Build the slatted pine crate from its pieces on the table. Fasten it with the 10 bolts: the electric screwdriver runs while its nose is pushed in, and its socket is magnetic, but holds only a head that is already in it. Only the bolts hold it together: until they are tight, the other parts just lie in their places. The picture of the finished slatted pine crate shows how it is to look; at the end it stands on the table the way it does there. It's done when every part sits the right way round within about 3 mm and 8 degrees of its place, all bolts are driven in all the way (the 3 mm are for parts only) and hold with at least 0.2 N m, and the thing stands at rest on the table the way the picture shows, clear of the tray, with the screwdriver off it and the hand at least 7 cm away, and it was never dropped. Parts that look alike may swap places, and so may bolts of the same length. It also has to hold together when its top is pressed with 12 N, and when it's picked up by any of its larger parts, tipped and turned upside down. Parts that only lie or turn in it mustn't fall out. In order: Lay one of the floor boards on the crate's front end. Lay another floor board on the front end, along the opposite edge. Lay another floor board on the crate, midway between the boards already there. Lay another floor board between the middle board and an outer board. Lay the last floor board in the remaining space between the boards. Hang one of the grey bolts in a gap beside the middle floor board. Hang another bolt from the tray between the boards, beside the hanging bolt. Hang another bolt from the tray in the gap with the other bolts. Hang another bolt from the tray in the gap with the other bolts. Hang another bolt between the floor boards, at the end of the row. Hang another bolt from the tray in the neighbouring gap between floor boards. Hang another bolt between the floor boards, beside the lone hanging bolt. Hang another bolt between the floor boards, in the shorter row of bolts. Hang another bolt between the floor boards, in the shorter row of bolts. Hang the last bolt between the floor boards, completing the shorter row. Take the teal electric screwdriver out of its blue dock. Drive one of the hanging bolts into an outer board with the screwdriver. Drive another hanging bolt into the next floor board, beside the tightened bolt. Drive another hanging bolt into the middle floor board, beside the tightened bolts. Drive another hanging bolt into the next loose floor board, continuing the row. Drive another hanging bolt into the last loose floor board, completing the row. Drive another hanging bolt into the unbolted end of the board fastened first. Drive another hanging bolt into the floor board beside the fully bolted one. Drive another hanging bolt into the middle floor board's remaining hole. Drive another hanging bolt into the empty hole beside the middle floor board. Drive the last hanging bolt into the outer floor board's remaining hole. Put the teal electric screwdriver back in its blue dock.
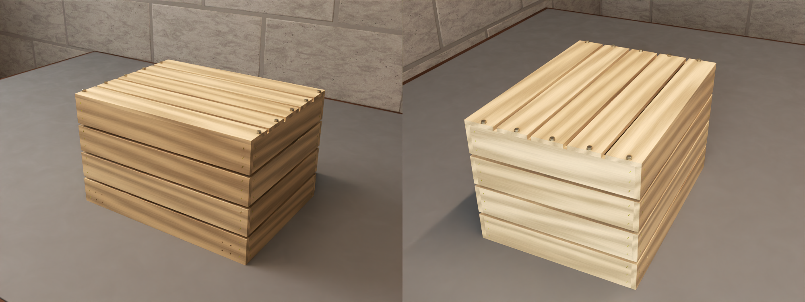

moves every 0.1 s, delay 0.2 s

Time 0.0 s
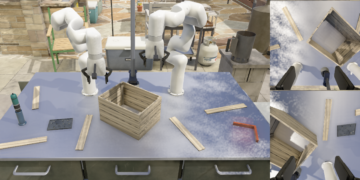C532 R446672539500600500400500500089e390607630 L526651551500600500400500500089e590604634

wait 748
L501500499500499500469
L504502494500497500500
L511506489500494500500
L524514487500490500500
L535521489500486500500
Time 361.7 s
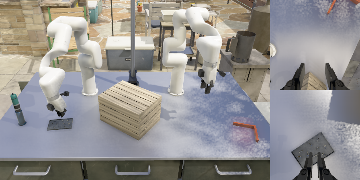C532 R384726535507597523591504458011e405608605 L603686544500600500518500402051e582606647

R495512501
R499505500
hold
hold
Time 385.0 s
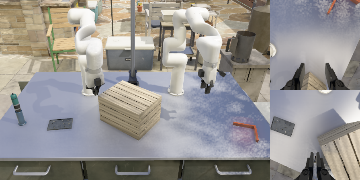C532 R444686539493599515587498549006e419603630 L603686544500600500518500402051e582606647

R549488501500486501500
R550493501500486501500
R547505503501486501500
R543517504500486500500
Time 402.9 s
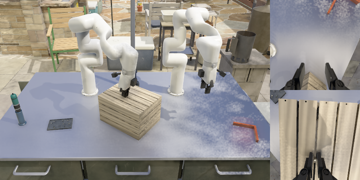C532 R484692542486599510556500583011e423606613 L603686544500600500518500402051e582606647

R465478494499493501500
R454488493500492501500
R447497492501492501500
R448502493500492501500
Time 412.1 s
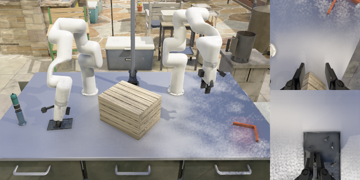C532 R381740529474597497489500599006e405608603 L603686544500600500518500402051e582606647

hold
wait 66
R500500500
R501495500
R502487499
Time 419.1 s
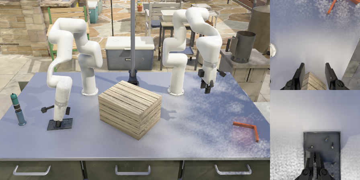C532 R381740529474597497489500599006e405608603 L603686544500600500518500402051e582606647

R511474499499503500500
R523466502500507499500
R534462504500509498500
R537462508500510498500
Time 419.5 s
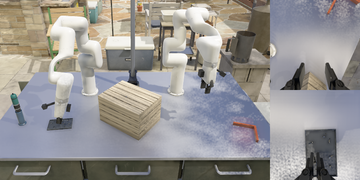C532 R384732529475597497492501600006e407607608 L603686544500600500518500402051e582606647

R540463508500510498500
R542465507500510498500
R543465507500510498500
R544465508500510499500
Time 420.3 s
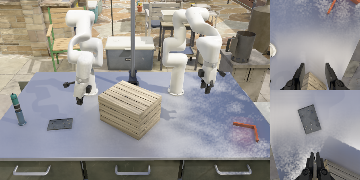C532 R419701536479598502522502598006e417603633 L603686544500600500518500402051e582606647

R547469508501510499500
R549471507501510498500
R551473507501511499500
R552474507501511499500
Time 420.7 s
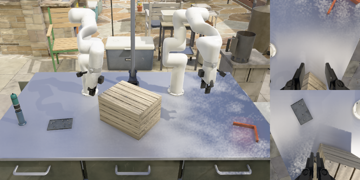C532 R439687540481598505536503593006e418604636 L603686544500600500518500402051e582606647

R552479507501510499500
R554486508501510499500
R552501509500510499500
R548513509500510499500
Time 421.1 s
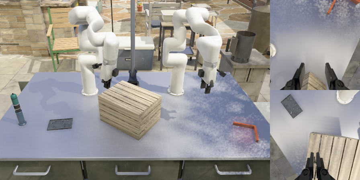C532 R461678543484598508550501586006e419604631 L603686544500600500518500402051e582606647

R534525507501508499500
R517530504500507499500
R506527502
R503516501
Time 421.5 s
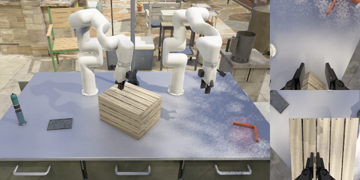C532 R479684546486598511562500579006e421604621 L603686544500600500517500402051e582606647

R500506500
R499502500
hold
hold
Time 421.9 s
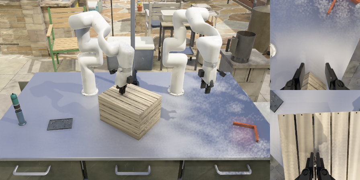C532 R480691546487598511563500577006e422604619 L603686544500600500518500402051e582606647

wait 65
R500502500
R500505500
R500507500
R500506500
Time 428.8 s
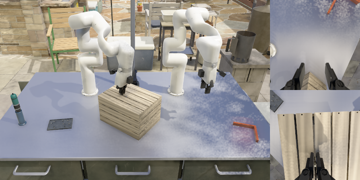C532 R480691546487599511563500577006e421604619 L603686544500600500518500402051e582606647

hold
R499502500
R499501500500501500514
R499500500500501500505
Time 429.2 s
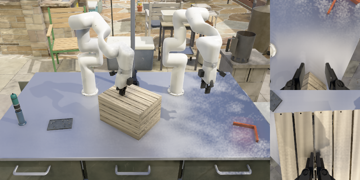C532 R480693546487599511563500577006e422604618 L603686544500600500518500402051e582606647

hold
hold
hold
hold
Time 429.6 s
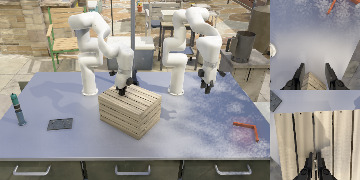C532 R480693546487599511564500577011e422604619 L603686544500600500518500402051e582606647

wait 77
R501496500
R501490500
R494480500
R483473499501502501500
R467475497502504501500
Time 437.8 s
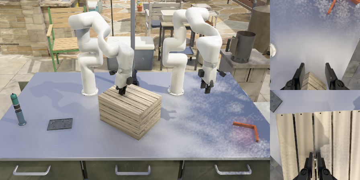C532 R480691546487599511564500577011e421604619 L603686544500600500518500402051e582606647

R453486498503504502500
R446495497503504502500
R445502499503504502500e500500519
R444507499502505502500
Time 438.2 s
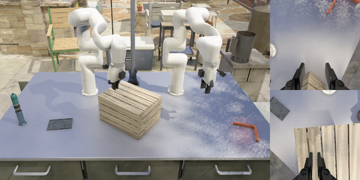C532 R467682546486598513567500574011e420604627 L603686544500600500518500402051e582606647

R447511500502504502500
R446514499502504502500
R449516497502504502500
R451518496502504502500
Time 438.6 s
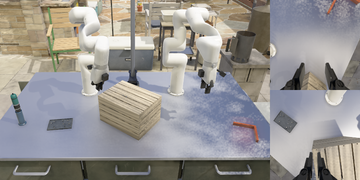C532 R443684546484597518572499570011e420604634 L603686544500600500518500402051e582606647

R451519496502504502500
R450522497502504502500
R451524498502503502500
R453529498502504502500
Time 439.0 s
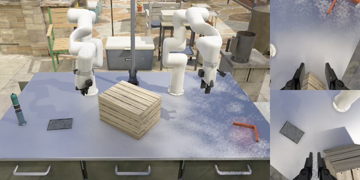C532 R420692544483596522576498565011e418604633 L603686544500600500518500402051e582606647

R458530497501504502500
R460534498501503503500
R462538498501503503500
R468543499502504503500
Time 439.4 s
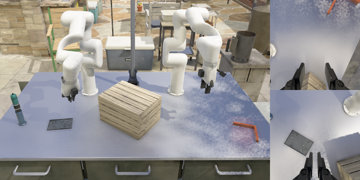C532 R400704543483595526580498560011e415603625 L603686544500600500518500402051e582606647

R474545498501504503500
R484543498501503502500
R489540499500503502500
R495529499
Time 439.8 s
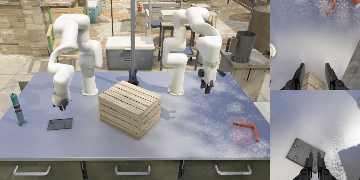C532 R386722543481593530583499556011e410605612 L603686544500600500518500402051e582606647

R499517499
R501507498
R501503499500500500500
hold
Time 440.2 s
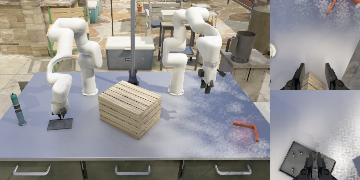C532 R382735543480593531585500553011e406608603 L603686544500600500518500402051e582606647

hold
hold
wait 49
R501502500
R501505500
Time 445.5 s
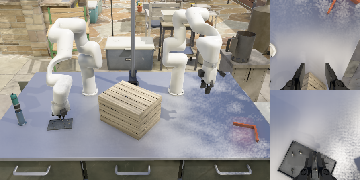C532 R383735543480593531585500553011e406608602 L603686544500600500518500402051e582606647

R501508500
R501508499
R501506498
R500503499
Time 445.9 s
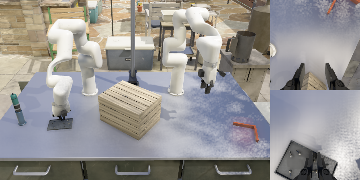C532 R383738543480593532585500553011e405609601 L603686544500600500518500402051e582606647

R499502500
hold
R499501500
R500501500500500500494
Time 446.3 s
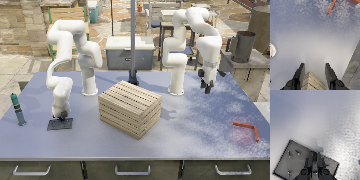C532 R383739542480593532585500553011e405610600 L603686544500600500518500402051e582606647

R500501500500500500489
R500499500
R500501500
hold
hold
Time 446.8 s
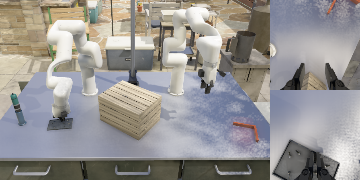C532 R383739542480593532585500553006e405610600 L603686544500600500518500402051e582606647

hold
R500501501
hold
hold
hold
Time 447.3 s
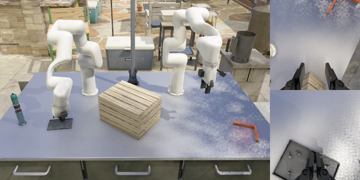C532 R383739542480593531585500553006e405610599 L603686544500600500518500402051e582606647

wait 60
R500500500
R500495500
R500486500
R504470499499498500500
R508458500500497499500
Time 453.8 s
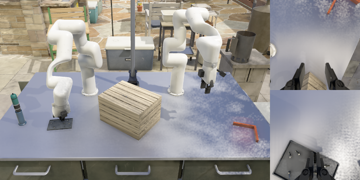C532 R383738542480593531585500553006e405610600 L603686544500600500518500402051e582606647

R516454500500496499500
R522455502500496499500
R529456502500495499500
R533460503500496499500
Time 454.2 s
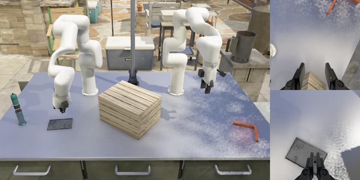C532 R388720542480594529582500557006e410605612 L603686544500600500518500402051e582606647

R539463503500496499500
R541466503500496499500
R543470505500495499500
R547470506500495499500
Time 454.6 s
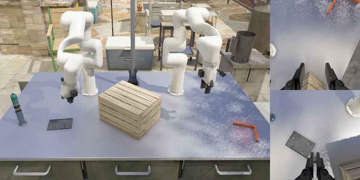C532 R403703544479594526578500563006e415603625 L603686544500600500518500402051e582606647

R546474506500496499500
R549476505500496499500
R550478504500496499500
R550480503500495499500
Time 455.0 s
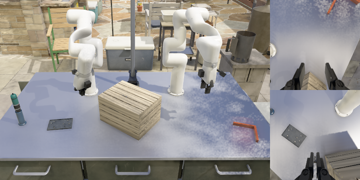C532 R422691546478595524573500568006e418603632 L603686544500600500518500402051e582606647

R549483503500495499500
R550486504500495499500
R551490504499496499500
R553494504499496499500
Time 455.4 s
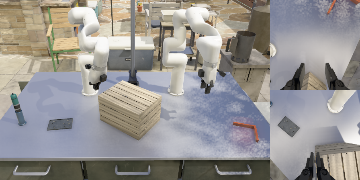C532 R444683547477595521568500573006e419604631 L603686544500600500518500402051e582606647

R552501504500495499500
R549508503500495499500
R536517503499496499500
R524523502499497499500
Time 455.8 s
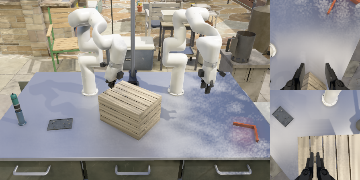C532 R466682549477595519563500578006e420604624 L603686544500600500518500402051e582606647

R510520502
R503512501
hold
hold
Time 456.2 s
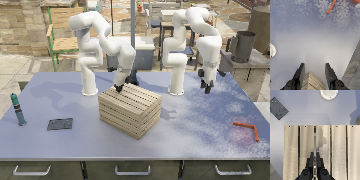C532 R475690550476596518560500580006e422605617 L603686544500600500518500402051e582606647

hold
hold
hold
hold
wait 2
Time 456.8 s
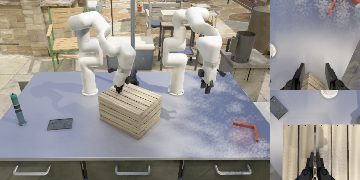C532 R475690550477596518560500580006e422605617 L603686544500600500518500402051e582606647

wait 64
R500502500
R499506500
R499508500
R499505500
R500502500
hold
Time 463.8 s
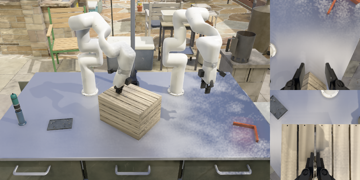C532 R475692550477596518560500580006e422605616 L603686544500600500518500402051e582606647

R501500500500500500515
R501500500500500500505
hold
hold
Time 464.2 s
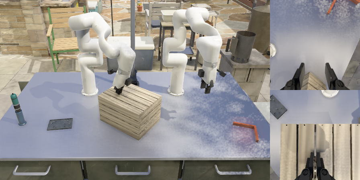C532 R475693550477596518560500580006e422605616 L603686544500600500518500402051e582606647

hold
hold
hold
hold
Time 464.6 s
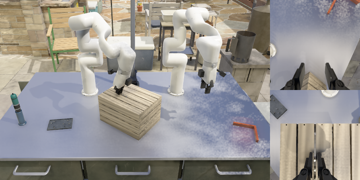C532 R475693550477596518560500580011e422605616 L603686544500600500518500402051e582606647

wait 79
R500499500
R500493500
R498486500500499500500
R489476498499494499500
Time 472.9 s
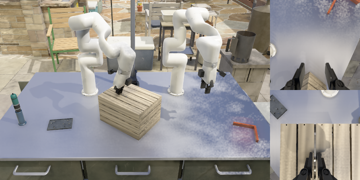C532 R475693550477596518560500580011e422605616 L603686544500600500518500402051e582606647

R476472495500490498500
R463476492500487498500
R453488491500486498500
R451497492500486498500e499500530
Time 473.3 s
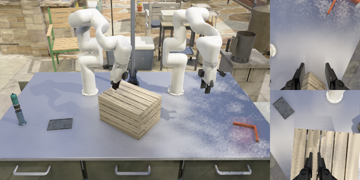C532 R468682548477596514551500586011e421604623 L603686544500600500518500402051e582606647

R450503492500486498500
R451509492500485499500
R450514491499485499500
R453518491499485499500
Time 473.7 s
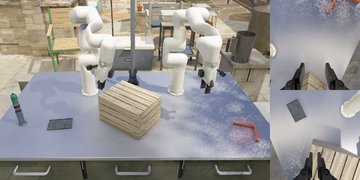C532 R446682545477597509531498595011e420604635 L603686544500600500518500402051e582606647

R452520490499485499500
R452522490499485500500
R454522490499485500500
R457525491499486500500
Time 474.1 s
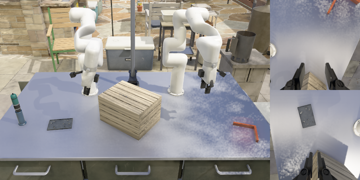C532 R425690541478597504509498600011e418604640 L603686544500600500518500402051e582606647

R457529492499486500500
R457532493499485501500
R459532493498485501500
R465535494498485501500
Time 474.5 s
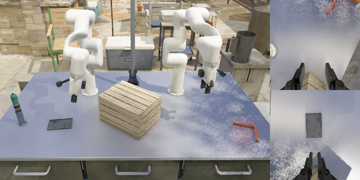C532 R406701537478597498487499599011e417604639 L603686544500600500518500402051e582606647

R468541495499485501500
R474545495499485501500
R479547496498485501500
R489542497498487501500
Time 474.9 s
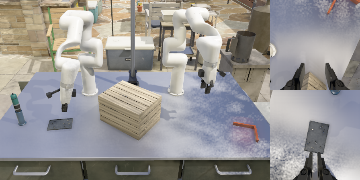C532 R391717535477597492465499594011e414603630 L603686544500600500518500402051e582606647

R495536497499490501500
R500523498
R500514500
R501505500
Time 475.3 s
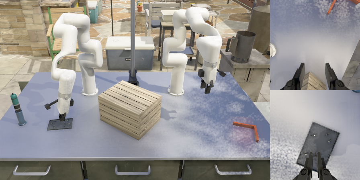C532 R386734533478597488450499587011e410605615 L603686544500600500518500402051e582606647

hold
hold
hold
hold
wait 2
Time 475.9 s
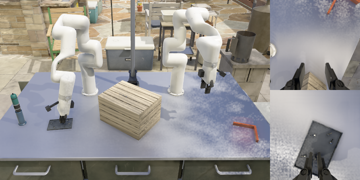C532 R386736534478597487450500587011e409605612 L603686544500600500518500402051e582606647

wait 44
R500503500
R500506500
R500508501
R501507500
R501506500
